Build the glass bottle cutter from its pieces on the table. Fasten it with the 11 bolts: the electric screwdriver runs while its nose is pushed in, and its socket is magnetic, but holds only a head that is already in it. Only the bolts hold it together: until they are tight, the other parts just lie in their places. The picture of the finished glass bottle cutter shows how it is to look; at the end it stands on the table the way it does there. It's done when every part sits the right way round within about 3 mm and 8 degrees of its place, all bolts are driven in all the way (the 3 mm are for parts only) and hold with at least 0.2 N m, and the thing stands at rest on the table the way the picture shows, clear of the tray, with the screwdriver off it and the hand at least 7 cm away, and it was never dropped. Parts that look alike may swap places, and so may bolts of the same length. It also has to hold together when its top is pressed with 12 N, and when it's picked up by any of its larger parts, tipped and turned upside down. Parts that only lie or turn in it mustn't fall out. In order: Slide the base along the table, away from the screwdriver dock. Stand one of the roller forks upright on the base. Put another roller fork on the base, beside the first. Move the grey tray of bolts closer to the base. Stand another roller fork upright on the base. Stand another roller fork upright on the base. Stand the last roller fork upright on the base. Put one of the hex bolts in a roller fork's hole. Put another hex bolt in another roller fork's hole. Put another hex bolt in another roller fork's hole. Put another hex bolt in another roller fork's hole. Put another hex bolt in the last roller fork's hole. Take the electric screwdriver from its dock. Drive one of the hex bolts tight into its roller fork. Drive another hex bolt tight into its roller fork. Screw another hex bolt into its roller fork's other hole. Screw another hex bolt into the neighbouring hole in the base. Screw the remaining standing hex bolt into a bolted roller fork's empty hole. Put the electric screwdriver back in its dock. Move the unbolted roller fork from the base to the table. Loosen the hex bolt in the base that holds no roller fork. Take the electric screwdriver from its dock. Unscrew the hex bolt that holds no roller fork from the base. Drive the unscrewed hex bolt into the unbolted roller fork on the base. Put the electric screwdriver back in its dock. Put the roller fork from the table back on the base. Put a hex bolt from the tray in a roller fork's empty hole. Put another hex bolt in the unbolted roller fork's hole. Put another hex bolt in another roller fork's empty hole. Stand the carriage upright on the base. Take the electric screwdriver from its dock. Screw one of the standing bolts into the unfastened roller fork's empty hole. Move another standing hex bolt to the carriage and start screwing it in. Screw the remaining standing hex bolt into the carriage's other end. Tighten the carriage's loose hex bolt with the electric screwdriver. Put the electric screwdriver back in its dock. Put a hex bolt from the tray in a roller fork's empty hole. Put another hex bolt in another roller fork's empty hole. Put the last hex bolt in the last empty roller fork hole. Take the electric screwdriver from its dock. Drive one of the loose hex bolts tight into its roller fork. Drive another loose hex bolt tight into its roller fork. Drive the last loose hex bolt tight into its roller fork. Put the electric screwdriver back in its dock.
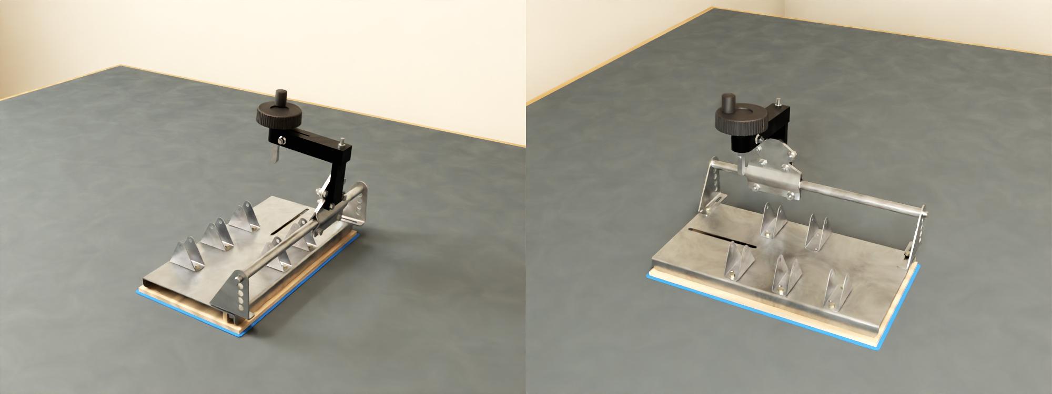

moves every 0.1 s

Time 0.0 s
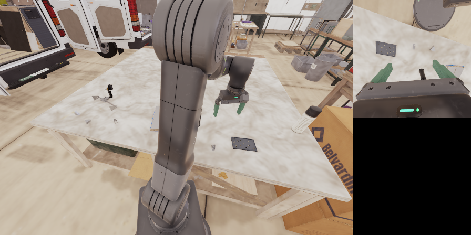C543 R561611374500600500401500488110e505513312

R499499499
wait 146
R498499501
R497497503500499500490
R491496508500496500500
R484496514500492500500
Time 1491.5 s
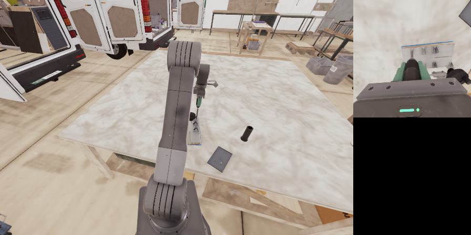C543 R537642434499600500494500400032e505540359

hold
hold
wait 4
R500498499500499500500
hold
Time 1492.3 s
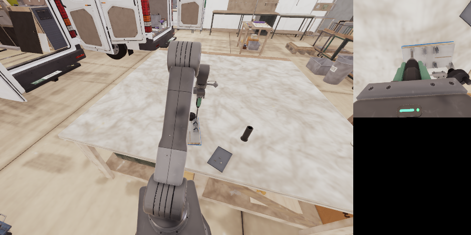C543 R537643435499600500495500400032e505540359

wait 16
R499499499
R500502498
R501506498
R502508497
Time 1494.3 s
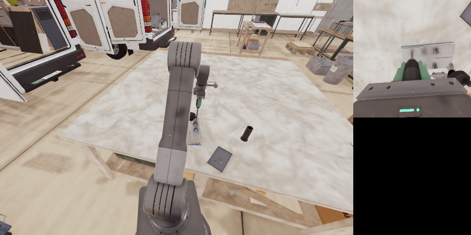C543 R537644434499600500495500400032e506541359

R502507498
R502505498
R502503498
R501501497
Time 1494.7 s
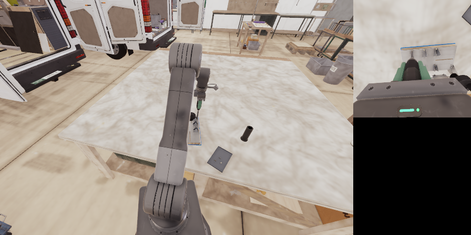C543 R538647434499600500495500400032e507542360

R500500497
hold
R500499499
R501498499
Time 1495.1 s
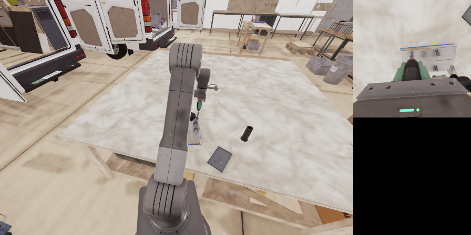C543 R538648433499600500495500400032e507542360

R501498500
hold
hold
hold
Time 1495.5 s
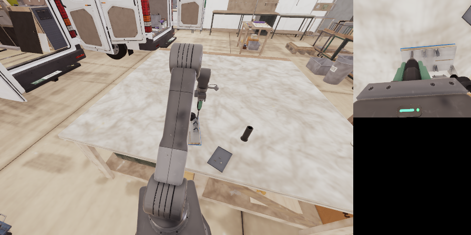C543 R539648434499600500495500400032e507542361

R500498499
R501499499
R506500497501500505500
R513500496503500512500
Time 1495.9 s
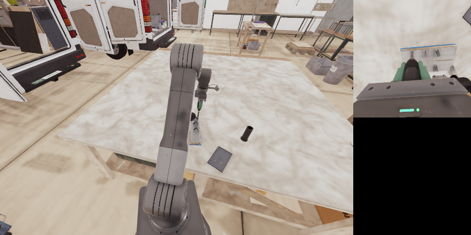C543 R540648433496600501495500400032e509542360

R517501495504501516500
R518502494504500516500
R517503496504500515500
R516504497503500515500
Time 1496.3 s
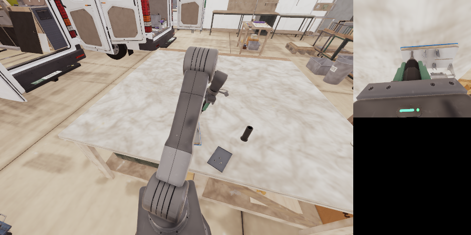C543 R546649432474596506494505400032e520546360

R511503498502500510500
R504501498
R500499498
R499498496
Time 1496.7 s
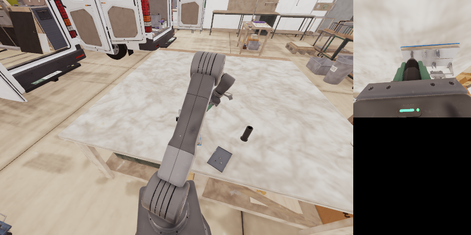C543 R550651431463592509494507400032e525548361

hold
R500499496
R500499498
R500499500
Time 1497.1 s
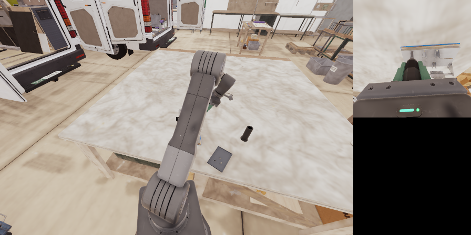C543 R550651431462592510493508401032e525548360

R494496501497499494500
R486493502496500487500
R481493503496500482500
R480494503496500482500
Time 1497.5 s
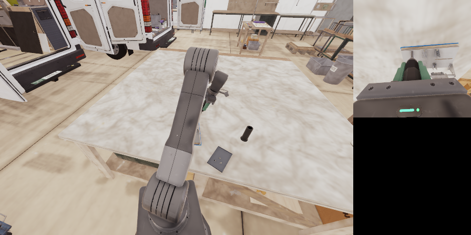C543 R545649432477597506494504400032e517545360

R481496503496500483500
R482497504496500484500
R487498502497500489500
hold
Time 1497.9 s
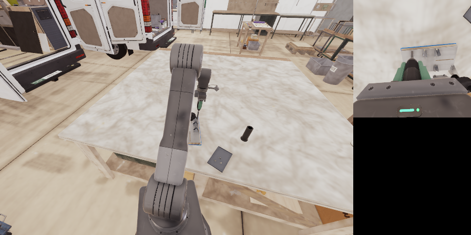C543 R538648434499600500495500400032e507542361

hold
R500498499500500500500
hold
hold
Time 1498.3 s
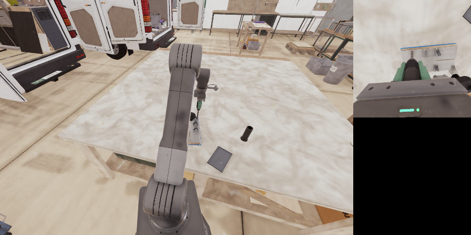C543 R538648434499600500495500400032e507542361

hold
hold
hold
hold
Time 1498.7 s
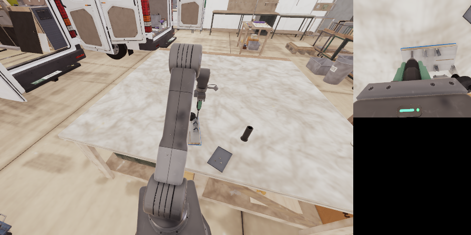C543 R538648434499600500495500400032e507542361

hold
hold
hold
hold
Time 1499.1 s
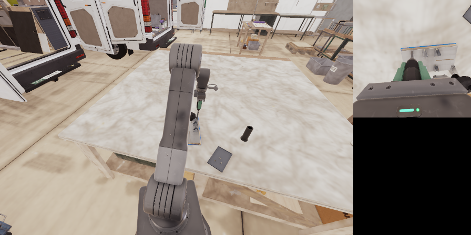C543 R538648434499600500495500400032e507542361

hold
hold
hold
hold
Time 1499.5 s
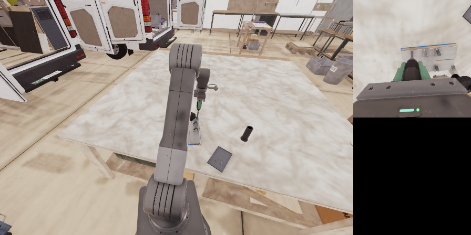C543 R538648434499600500495500400032e507542361

hold
hold
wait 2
R500497499
hold
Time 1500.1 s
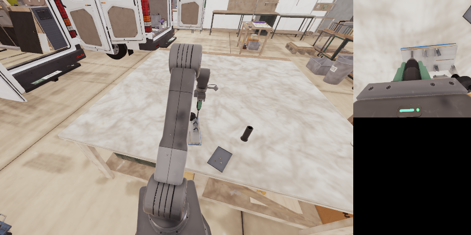C543 R538648434499600500495500400032e507542361

R499495499
R499494499
R500493499
R500493499
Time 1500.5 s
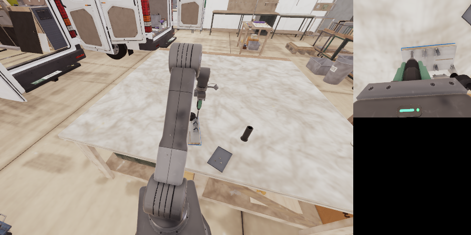C543 R538647434499600500495500400032e506542360

R499492499
R498490499
R498489498
R498484496
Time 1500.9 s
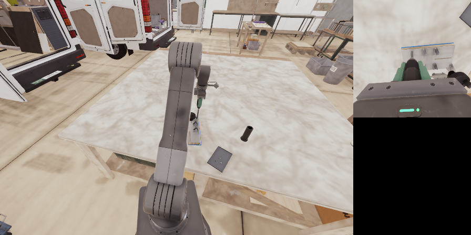C543 R538643434499600500495500400032e506541359

R496477494
R494470491
R492466487
R490474482
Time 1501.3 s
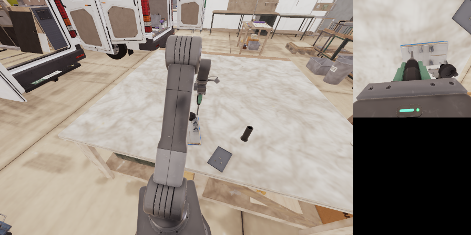C543 R536632431499600500495500400032e504535353

R488489480
R487507480
R488520482
R491527485
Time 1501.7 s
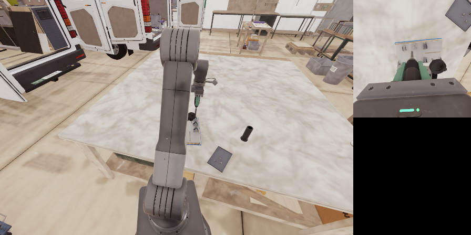C543 R532633424499600500495500400032e502530348

R494527491
R496520495
R498512497
R499504498
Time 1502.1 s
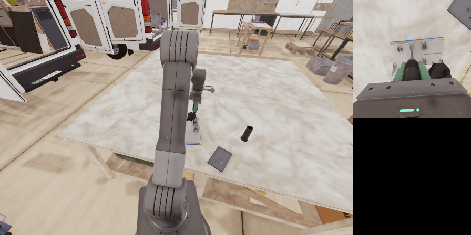C543 R529644421499600500495500400032e501532350

hold
hold
hold
hold
